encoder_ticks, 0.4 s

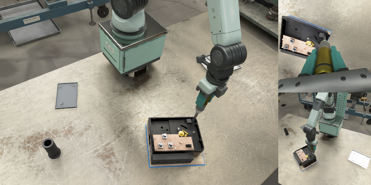R joints -17 34 -19 107 17 41 -12, 468 -4 220, 2 1 -100, 0 100 1, 34. Camera 662 -489 829, -46 40 -80, 57 82 8
1850,2435,1830,3269,2247,2511,1915,34

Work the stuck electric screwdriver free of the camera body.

1851,2456,1826,3219,2237,2572,1929,24
